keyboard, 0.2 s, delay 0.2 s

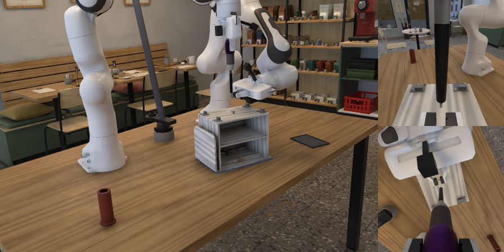R 148 129 1388, 1 100 0, 14 0 -99, 36. L 170 314 1398, -90 16 -40, -41 -1 91, 9. Camera 1343, -2 30 96, 100 6 0

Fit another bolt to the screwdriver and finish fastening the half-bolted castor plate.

R> d12 f4 w22 x10 L> d40 r4 w17
